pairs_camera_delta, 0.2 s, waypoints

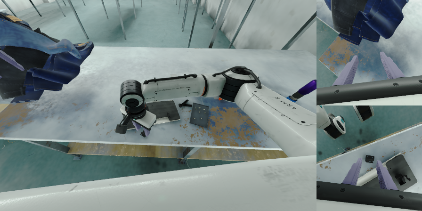R -73 119 504, 0 59 81, -85 -42 31, 43. L -634 -147 446, -31 24 92, 74 -55 39, 66. Base. Head -6 54. Camera 531, 0 -59 -81

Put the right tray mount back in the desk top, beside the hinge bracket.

R: position x=+0 y=+4 z=+5 rotation rx=+0.0 ry=+0.5 rz=+0.6 grip=+3 | L: position x=-1 y=+1 z=+0 | base forward=+0 left=+0 turn_left=+0.0
